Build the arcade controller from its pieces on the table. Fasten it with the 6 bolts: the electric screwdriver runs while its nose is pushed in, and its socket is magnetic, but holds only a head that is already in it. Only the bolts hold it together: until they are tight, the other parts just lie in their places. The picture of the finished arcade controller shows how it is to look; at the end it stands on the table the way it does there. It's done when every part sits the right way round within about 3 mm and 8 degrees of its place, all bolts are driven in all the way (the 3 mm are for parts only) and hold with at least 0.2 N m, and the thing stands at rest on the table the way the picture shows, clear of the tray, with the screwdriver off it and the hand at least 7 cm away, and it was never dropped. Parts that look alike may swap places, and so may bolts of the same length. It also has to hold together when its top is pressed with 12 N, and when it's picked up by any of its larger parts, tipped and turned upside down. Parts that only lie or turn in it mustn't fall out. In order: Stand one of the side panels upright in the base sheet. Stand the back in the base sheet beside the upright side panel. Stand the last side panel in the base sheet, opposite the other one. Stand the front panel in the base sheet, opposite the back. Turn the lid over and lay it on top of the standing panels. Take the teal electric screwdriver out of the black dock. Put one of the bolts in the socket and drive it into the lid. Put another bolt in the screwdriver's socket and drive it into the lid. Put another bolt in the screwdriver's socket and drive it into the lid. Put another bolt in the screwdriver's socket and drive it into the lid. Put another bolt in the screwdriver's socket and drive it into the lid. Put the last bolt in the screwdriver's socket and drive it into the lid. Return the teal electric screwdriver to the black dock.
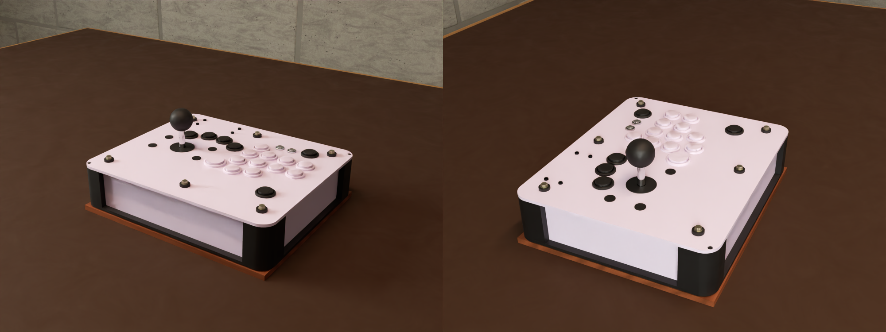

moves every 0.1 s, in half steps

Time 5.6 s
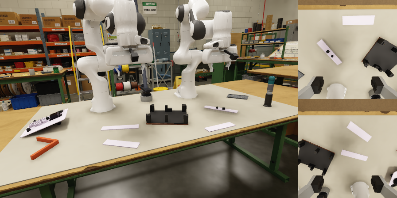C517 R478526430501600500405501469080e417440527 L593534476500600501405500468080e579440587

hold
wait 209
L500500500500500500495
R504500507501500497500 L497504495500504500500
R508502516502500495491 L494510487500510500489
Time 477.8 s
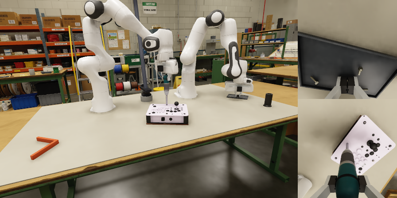C517 R524547506500600501547501412034e425440539 L674603573500600499595499467002e624454581

hold
hold
hold
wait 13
R498506501 L500490500
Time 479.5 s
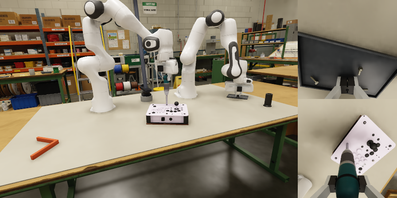C517 R524547506500600501547501412034e425440539 L674603573500600499595499467002e624454581

R498496501 L499476498
R498478496 L494454492500502500500
R501464488 L485440483501506502500
R510450466 L464446464500512504500
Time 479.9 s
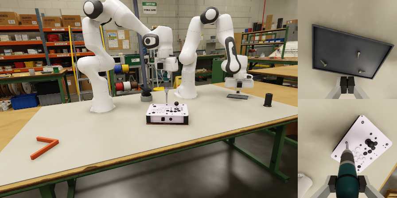C517 R524542504500600501547501412034e423440541 L671592570500600499594500465002e614449583

R520448441 L441466444499516507500
R524450421 L429480433499520507500
R525448416 L429484428499522507500
R527446415 L428486426498522510500
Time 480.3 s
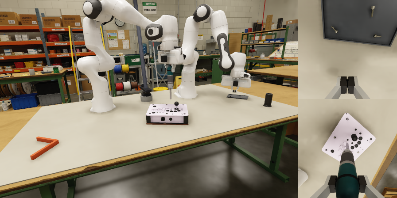C517 R529531488500600501547501412034e425441535 L656588556495600499587504451002e603444584

R528448417 L427484429498522510500
R524450417 L425484430497522513500
R521452416 L424486428495522513500
R522452418 L426486427496522515500
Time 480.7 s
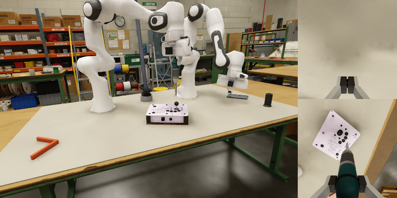C517 R534521470500600501547501412034e430443526 L640585541486599499578510438002e596442583

R524452417 L428484426497520517500
R521456425 L428484426495520518500
R519464439 L427484429495522521500
R515478457 L427482429493522521500
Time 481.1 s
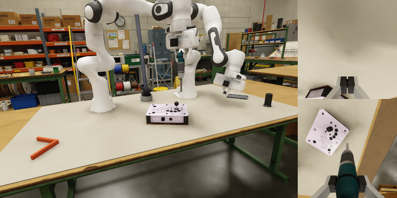C517 R538512455500600501547501412034e434447516 L625581527474596500565518426002e591441582

R510492471 L427484429492520524500
R506502486 L428484426492518524500
R503508496 L428484426490518525500
R500506500 L427482425491520527500
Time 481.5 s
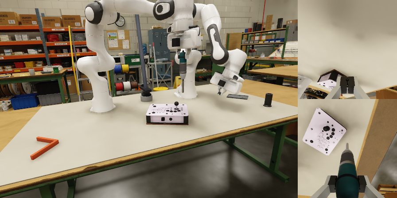C517 R539513452500600501547501412034e436449513 L609578511458591500550523417002e590442577

L425484425489520528500
R500498500 L424484424488518530500
L426484423486516531500
L427486425486516531500
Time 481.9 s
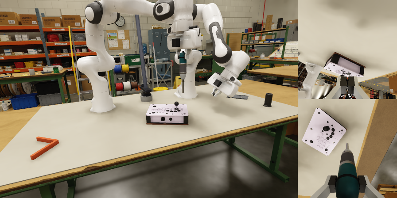C517 R539514452500600501547501412034e436449513 L593574496440580500533525409002e592445570

L425486425486516534500
L426484427484514535500e529528455
L427482425485512537500
L427482425483510537500
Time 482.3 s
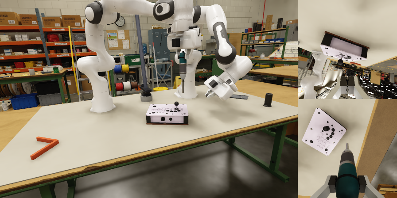C517 R539514452500600501547501412034e436449513 L578571480422563501517522404002e597450560

L424484424481510538500
L423482426480510541500
L424482428481508543500
L426482427480506541500
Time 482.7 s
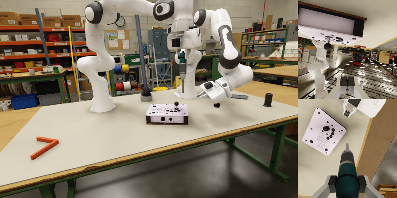C517 R539514452500600501547501412034e436449513 L561567466408539501503512401002e602460549

L426482427480506541500
L429482437485504537500
L434486452487502529500
L441490471491500518500
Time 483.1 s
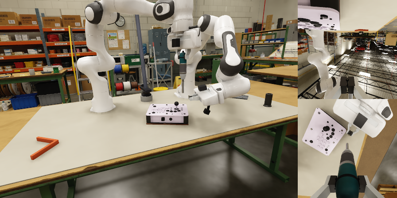C517 R539514452500600501547501412034e436449513 L546564454402517503497501400002e606471539

L448494485
L463498494
L477500498
L488500499
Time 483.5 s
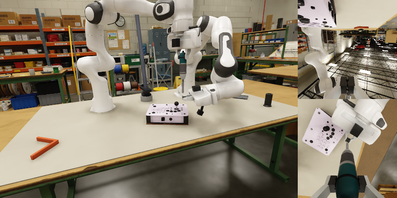C517 R539514452500600501547501412034e436449513 L539564453401516502498500400002e604472537

hold
hold
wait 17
L500500500501500502500
L500498500503500501500
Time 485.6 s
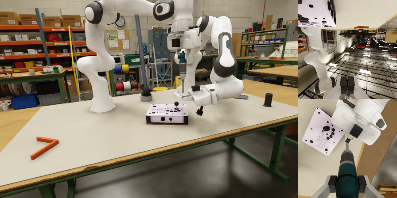C517 R539514452500600501547501412034e436449513 L539563453401515502498501400002e604472537

L502496499509500500500
L502494499515500499500
L501492502521500501500
L500490500521500501500
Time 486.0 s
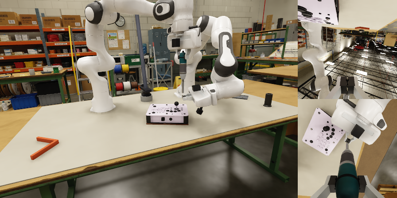C517 R539514452500600501547501412034e436449513 L539562453401515503498511401002e604472537

L502492499521500501500
L500492500518500500500
L500494500513500500500
L500492500507500501500
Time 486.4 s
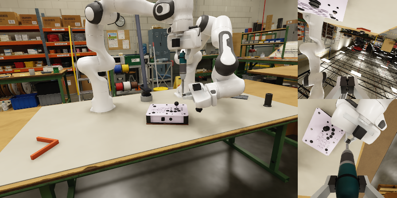C517 R539514452500600501547501412034e436449513 L539561453401514505498524403002e603472537

L502494499
L502494499
L501494502
L501494502
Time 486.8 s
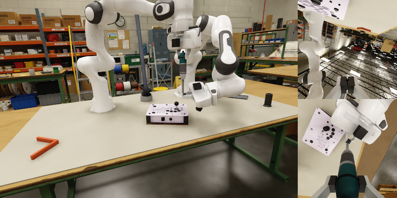C517 R539513452500600501547501412034e436449513 L540559453401514505498526403002e603471537

L499496503
L500496504
hold
L500496500496502500500
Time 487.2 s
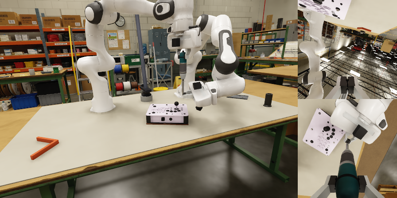C517 R539513452500600501547501412034e436449513 L540559454401514505499526403002e603471538

L497498499489502501500
L499498498485500501500
L501500497480500501500
L500498496479500502500
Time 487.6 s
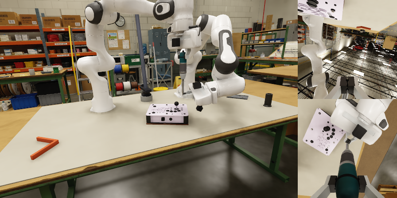C517 R539513452500600501547501412034e436449513 L540559453401514504498517402002e603471538

L498498496480500501500
L500498496482498500500
L500498496487500500500
L499498498492500502500
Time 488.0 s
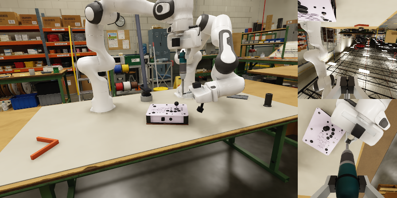C517 R539513452500600501547501412034e436449513 L540559452401514502498502400002e604471538

L499496498
L500494500
L500490500
L500486500500500500500
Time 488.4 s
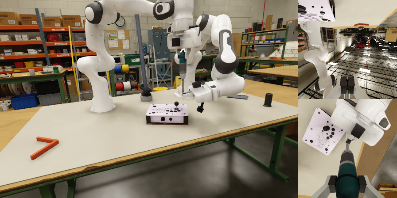C517 R539513452500600501547501412034e436449513 L539558452401514502498501400002e604470539

L500488500
hold
L500494500
L500496500
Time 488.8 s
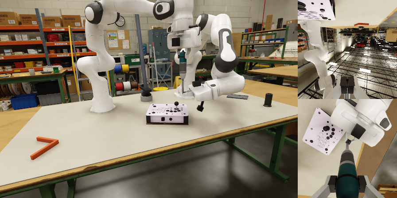C517 R539513452500600501547501412034e436449513 L539557452401514502498500400002e603470539

L500498500
L500504500
L500506500
L500504500
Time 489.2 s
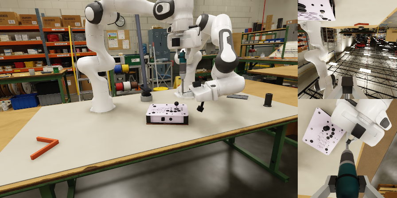C517 R539513452500600501547501412034e436449513 L540558452401514502498500400000e604470539

L498502501
hold
R500498500500500500500 L500500500
hold
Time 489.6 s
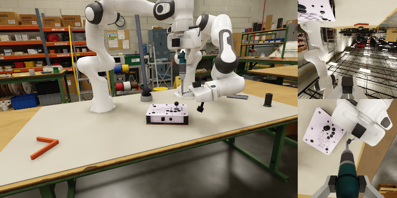C517 R539513452499600501547502412034e436449513 L540558452401514502498500400000e604470539

hold
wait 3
L500500500500500500517
hold
hold
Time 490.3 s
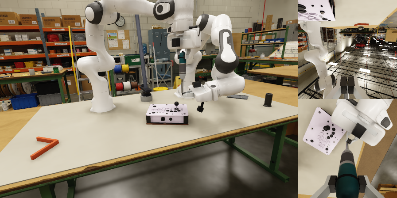C517 R539513452499600501547501412034e436449513 L540558452401514502498500400009e604470539

hold
hold
hold
hold
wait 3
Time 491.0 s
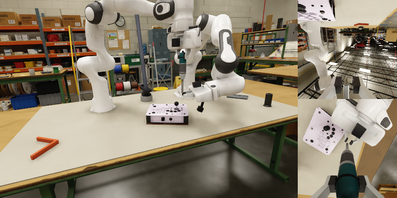C517 R539513452499600501547501412034e436449513 L540558452401514502498500400017e604470539

hold
hold
hold
hold
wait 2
